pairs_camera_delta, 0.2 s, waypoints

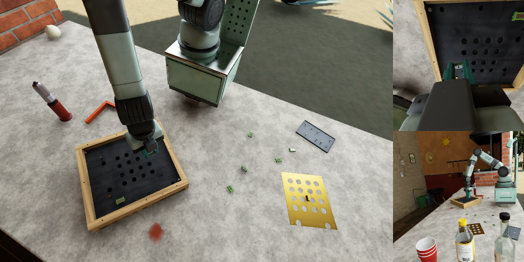R -154 68 591, -6 55 83, -82 45 -36, 22. Camera 644, 6 -54 -84

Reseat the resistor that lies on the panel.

position x=-49 y=+26 z=-33 rotation rx=+1.8 ry=-14.5 rz=-22.4 grip=-5
